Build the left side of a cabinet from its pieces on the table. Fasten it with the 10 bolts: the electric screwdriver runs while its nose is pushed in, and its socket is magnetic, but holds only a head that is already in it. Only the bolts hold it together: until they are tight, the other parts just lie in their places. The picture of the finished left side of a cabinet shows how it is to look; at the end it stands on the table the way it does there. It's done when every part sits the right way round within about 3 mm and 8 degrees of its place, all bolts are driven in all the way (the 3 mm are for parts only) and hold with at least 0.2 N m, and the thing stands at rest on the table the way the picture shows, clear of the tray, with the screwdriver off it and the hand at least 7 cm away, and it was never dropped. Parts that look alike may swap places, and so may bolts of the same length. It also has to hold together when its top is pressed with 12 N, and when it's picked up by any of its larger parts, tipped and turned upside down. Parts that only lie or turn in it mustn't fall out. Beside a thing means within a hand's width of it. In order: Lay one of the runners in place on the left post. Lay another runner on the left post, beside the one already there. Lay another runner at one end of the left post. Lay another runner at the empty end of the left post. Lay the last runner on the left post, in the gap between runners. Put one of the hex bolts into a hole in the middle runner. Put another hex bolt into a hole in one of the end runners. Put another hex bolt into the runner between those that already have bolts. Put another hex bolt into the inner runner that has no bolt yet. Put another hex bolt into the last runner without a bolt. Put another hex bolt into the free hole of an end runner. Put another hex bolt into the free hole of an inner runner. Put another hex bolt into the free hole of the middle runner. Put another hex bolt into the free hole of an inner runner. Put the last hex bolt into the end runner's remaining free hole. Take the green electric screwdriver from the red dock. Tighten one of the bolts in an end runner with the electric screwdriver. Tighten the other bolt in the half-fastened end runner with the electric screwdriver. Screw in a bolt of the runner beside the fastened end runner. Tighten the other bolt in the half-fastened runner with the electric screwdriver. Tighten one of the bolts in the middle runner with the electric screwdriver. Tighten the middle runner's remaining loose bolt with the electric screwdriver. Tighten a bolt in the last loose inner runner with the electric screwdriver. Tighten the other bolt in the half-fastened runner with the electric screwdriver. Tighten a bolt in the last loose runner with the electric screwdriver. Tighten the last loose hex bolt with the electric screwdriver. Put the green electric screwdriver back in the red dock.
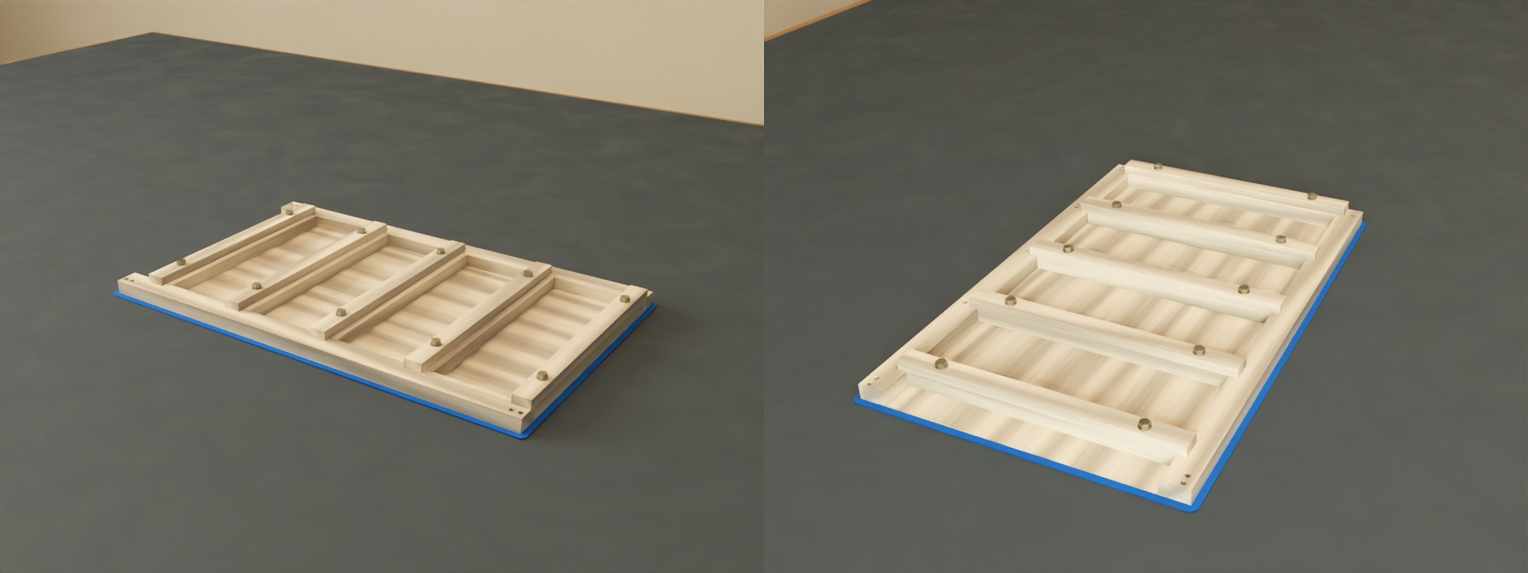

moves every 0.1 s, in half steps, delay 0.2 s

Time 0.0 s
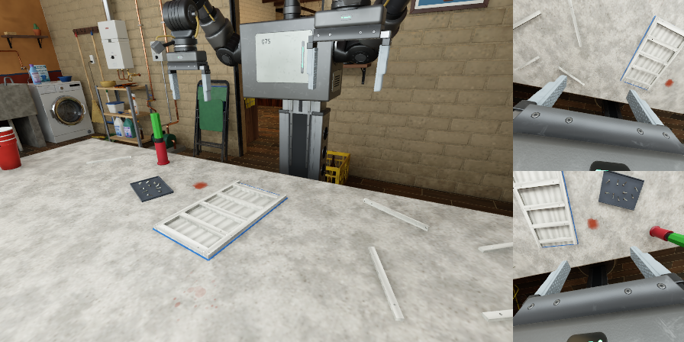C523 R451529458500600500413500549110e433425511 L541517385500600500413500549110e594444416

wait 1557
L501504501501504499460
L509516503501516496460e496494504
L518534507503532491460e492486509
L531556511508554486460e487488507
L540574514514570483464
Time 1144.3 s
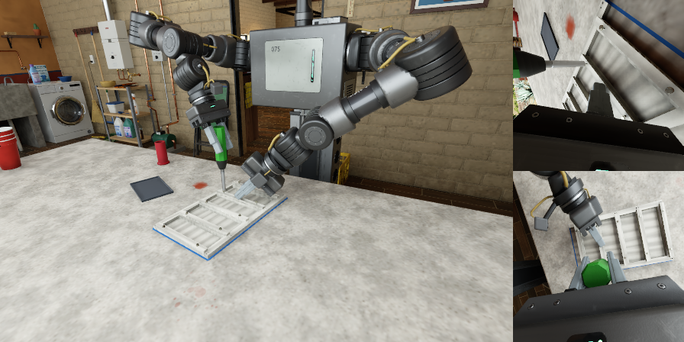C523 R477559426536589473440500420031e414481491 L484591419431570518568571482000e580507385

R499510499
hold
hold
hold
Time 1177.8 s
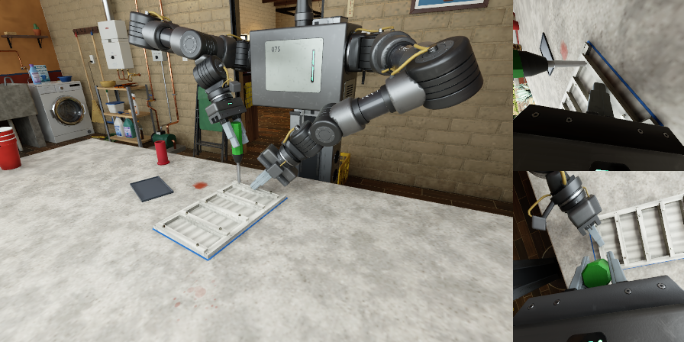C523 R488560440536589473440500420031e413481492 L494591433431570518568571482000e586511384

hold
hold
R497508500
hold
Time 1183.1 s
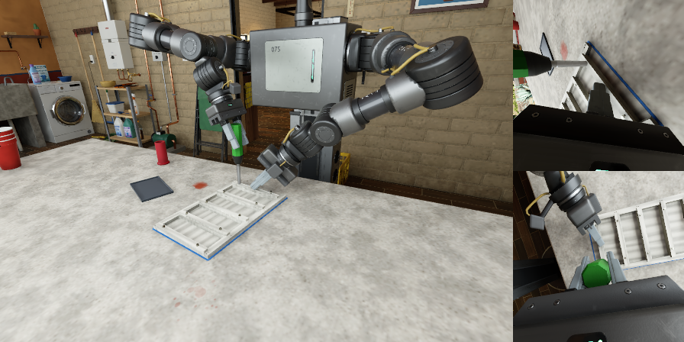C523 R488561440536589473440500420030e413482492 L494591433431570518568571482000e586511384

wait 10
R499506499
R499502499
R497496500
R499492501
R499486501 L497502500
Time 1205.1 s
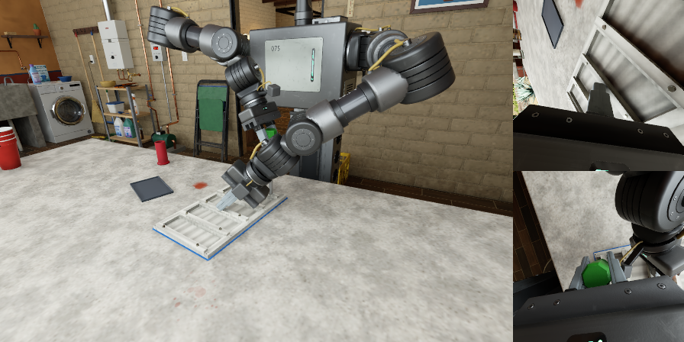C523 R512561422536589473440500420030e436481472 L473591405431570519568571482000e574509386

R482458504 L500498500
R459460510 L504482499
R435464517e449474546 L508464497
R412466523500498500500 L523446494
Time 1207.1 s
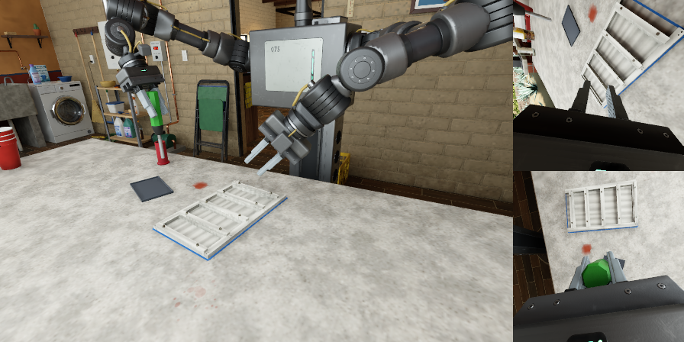C523 R431536441539589479453500412030e402467520 L496561398432571518568571482030e602487385

R464492611500492500500
R465492609503492500500 L501500501
R464494608503492500500
R465494606501492501500
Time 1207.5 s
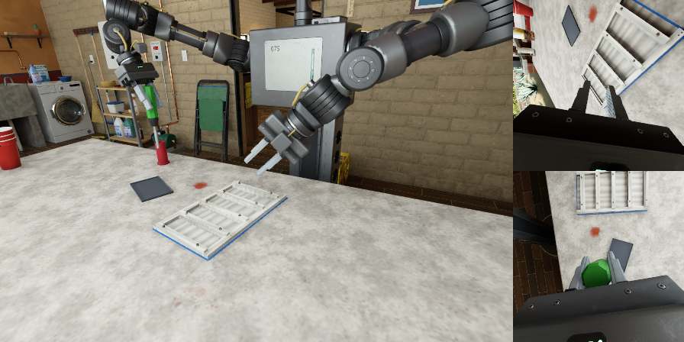C523 R422534461541589480457499410030e397467539 L496560398432571518568571482030e602487385

R464492608500492500500e501508591
R464492605500494500500
R468496598500494500500
R475514579503494500500
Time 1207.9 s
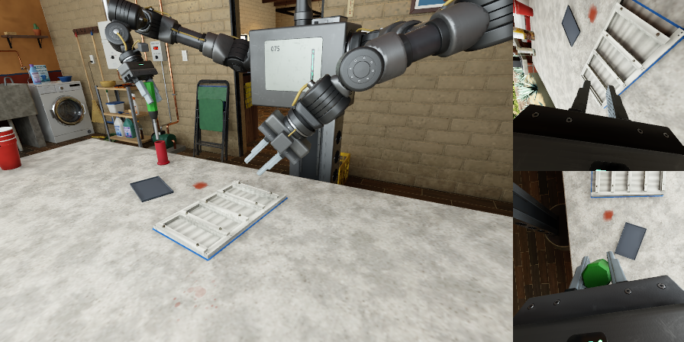C523 R415533483541589483462500408030e396469557 L496561398432571518568571482030e602487385

R482540555
R490566530
R497582511
R500586503e492534503
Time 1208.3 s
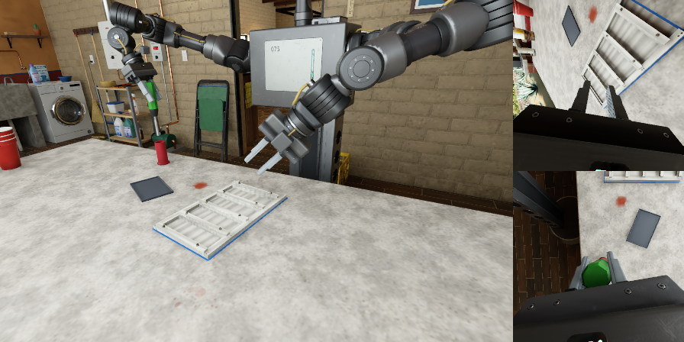C523 R410536499542589484465500406030e396474570 L496560399432571518568571482030e602487385

R500586500
R500574500499500501500
R500556500
R500536500
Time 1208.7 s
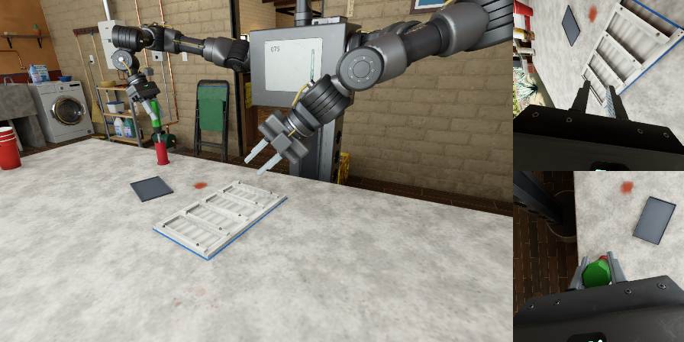C523 R409554500543589485466501406030e394481571 L496561398432571518568571482030e602487385

R500518500
R501506499
hold
hold
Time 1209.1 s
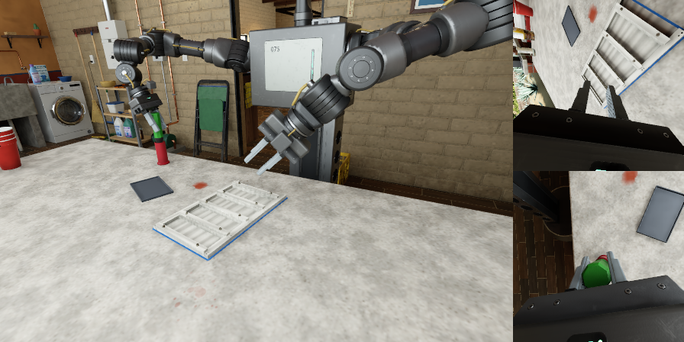C523 R409562501542590485465500406030e394485570 L496560399432571518568571482030e602487385

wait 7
R503502497499500499527
hold
hold
hold
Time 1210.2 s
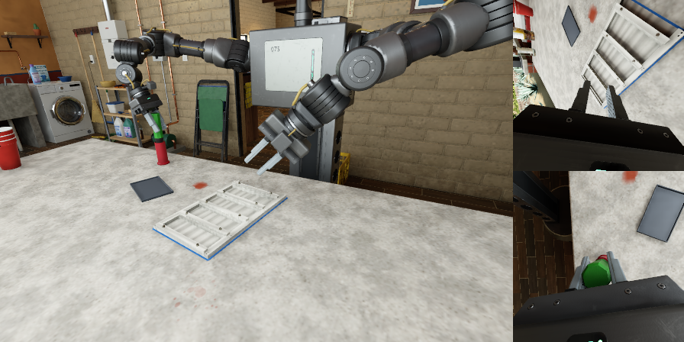C523 R409563501542590485465501406030e393485570 L496560399432571518568571482030e602487385

R499498501
R493492504
R486484506
R470468510
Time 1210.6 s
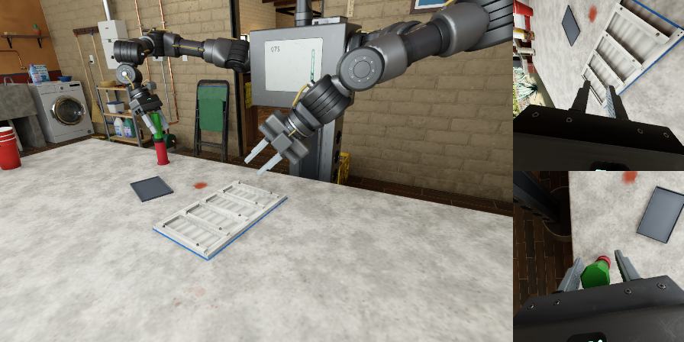C523 R409563500542589485465500406057e393485570 L496560398432571518568571482030e602487385

R455452517
R446444520
R446446517
R458456512
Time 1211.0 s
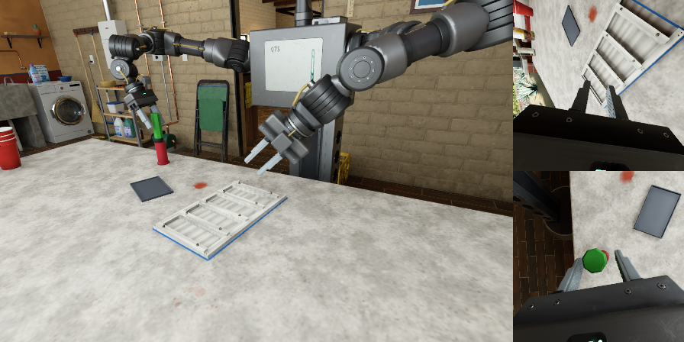C523 R404557503542589484465500406057e394483572 L496560398432571518568571482030e602487385

R472468509
R486484506
R494494503
hold
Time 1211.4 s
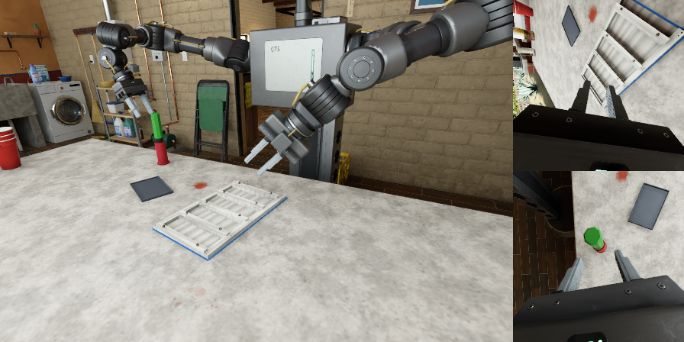C523 R395548506542589484465500406057e395479571 L496561398432571518568571482030e602487385

hold
hold
hold
hold
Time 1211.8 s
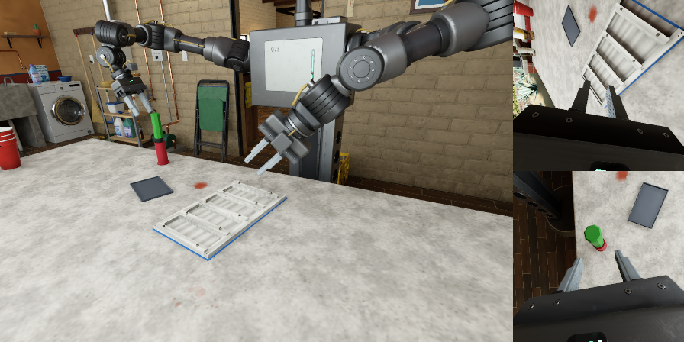C523 R394547506542589485465500406057e395479570 L496560398432571518568571482030e602487385

hold
hold
hold
hold
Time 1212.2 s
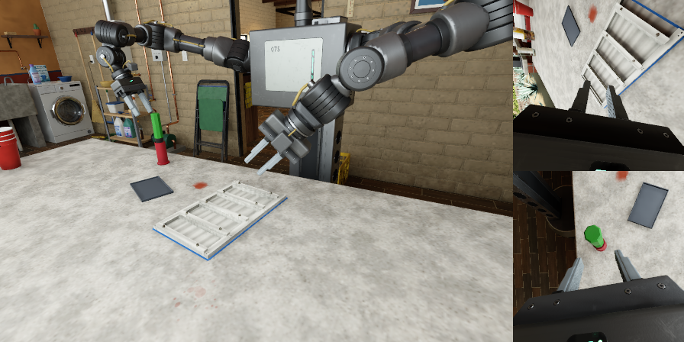C523 R394547506542589485465500406057e395479570 L496560398432571518568571482030e602487385

hold
hold
hold
hold
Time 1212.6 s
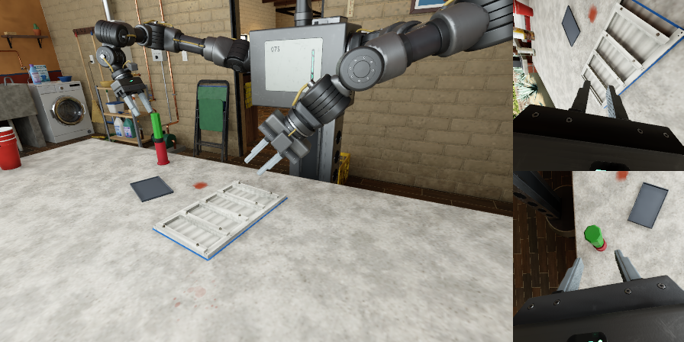C523 R394547506542589485465500406057e395479570 L496560398432571518568571482030e602487385

done
